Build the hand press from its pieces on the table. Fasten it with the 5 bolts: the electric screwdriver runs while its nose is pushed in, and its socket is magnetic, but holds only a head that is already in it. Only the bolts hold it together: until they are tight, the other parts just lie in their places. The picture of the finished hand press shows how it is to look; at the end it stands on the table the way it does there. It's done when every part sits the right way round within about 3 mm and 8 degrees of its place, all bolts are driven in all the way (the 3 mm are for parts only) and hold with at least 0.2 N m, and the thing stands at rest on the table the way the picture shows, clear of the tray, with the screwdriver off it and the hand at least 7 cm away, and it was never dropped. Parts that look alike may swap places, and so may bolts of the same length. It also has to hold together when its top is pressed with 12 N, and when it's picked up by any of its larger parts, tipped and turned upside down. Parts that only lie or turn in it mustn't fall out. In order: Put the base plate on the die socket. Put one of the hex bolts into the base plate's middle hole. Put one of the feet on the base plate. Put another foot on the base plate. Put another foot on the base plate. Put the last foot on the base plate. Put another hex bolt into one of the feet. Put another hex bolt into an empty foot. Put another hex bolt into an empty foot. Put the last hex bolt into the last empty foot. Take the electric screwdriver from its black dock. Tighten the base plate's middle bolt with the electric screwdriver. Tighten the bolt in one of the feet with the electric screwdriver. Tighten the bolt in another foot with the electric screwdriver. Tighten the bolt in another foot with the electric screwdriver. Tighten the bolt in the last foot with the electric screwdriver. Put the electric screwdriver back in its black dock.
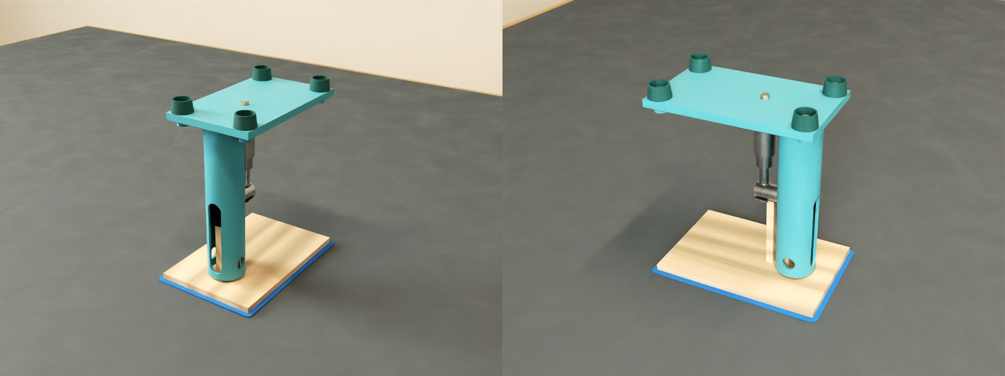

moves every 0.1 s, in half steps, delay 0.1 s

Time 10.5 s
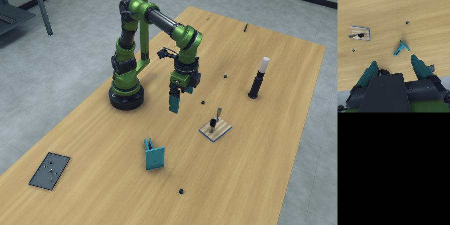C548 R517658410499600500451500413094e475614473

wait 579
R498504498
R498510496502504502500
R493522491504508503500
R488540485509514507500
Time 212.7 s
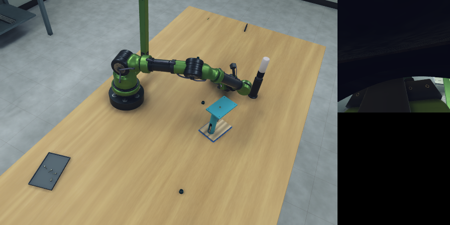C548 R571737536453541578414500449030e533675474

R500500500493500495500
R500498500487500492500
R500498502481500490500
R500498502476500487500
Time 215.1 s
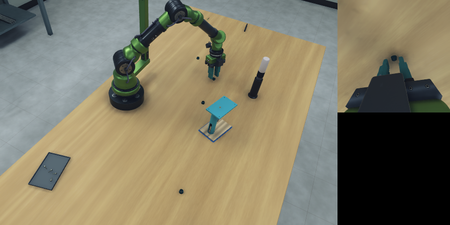C548 R571738538507599489414500448030e513634513

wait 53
R500502500
R500508502500502500500
R500512502
R498514502500502500500
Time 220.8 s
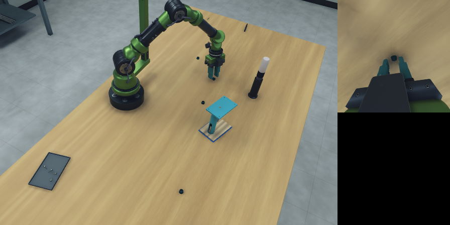C548 R571739538507599489414500449030e513634514

R498514500
R498508500
hold
R500500500500500500497
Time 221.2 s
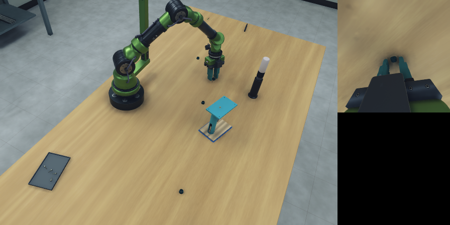C548 R571741538507599489414500450030e514635514

R500500500500500500508
hold
R500500500500500500497
hold
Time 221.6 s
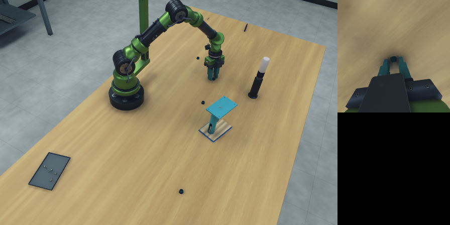C548 R571741538507599489414500450028e514635514

hold
hold
R500500500500500500497
hold
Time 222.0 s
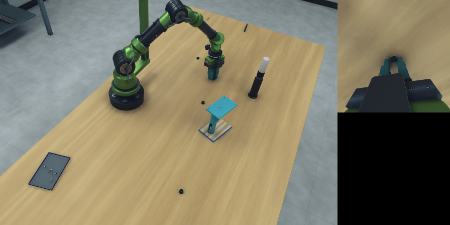C548 R571741538507599489414500450021e514635514

R500500500500500500497
hold
R500500500500500500497
hold
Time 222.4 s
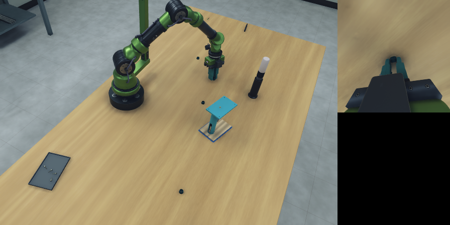C548 R571741538507599489414500450016e514635514

R500500500500500500497
hold
hold
R500500500500500500496
R500500500500500500508
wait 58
R500498500
R500492500
R500482498
R499466492504502502500
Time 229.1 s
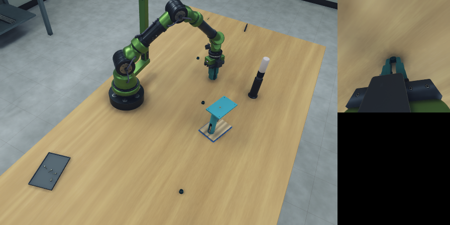C548 R571739538507599489414500450016e513634514

R498450484508504501500
R497440472516506500500
R497436460520508502500
R496430448527510503500
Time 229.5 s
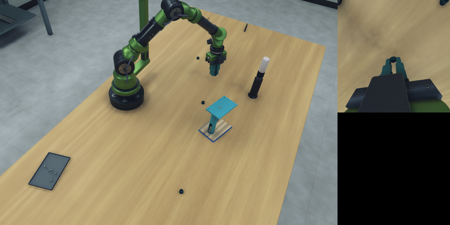C548 R570727532506600499411505454016e507627505

R491426441531510504500
R491426439531512504500
R491430439531512504500
R490438437533512504500
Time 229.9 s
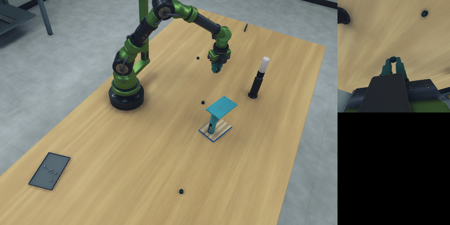C548 R568711519504597522408512464016e498620491

R492448436535512504500
R492456436535512504500
R492462436534512502500
R492472436532512502500
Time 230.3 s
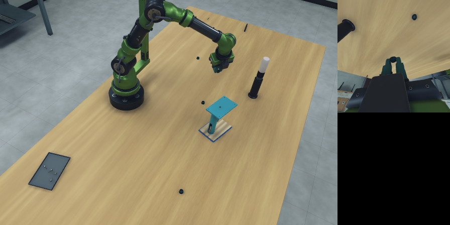C548 R566701505505589546404518477016e492618482

R494478436533512504500
R494484434533512504500
R492488431534512502500
R492490431534512502500e502524437
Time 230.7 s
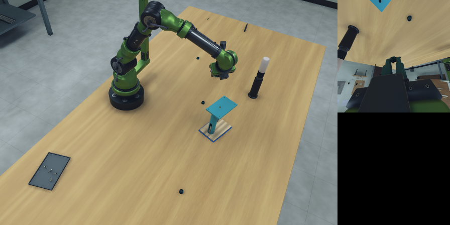C548 R565697491509574566402520491016e492621472

R492492432535512504500
R492496432533512504500
R494498432532512502500
R496498430534512502500
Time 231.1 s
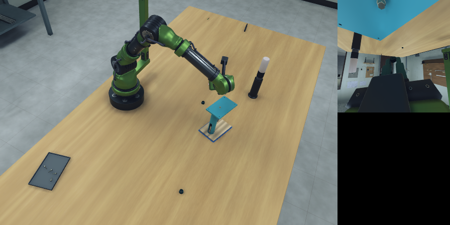C548 R563695476514556582402518505016e493627459

R498496430535512504500
R498496430533512504500
R494496430532512502500
R493498428534512502500
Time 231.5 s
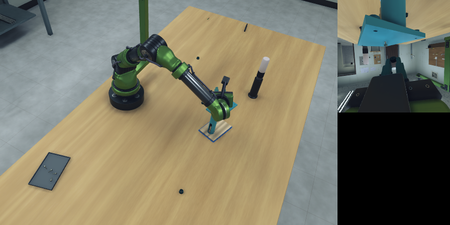C548 R562694460521534592402513518016e493638445

R495502428534512502500
R496504430532512502500
R494504432532512502500
R495512440529510503500
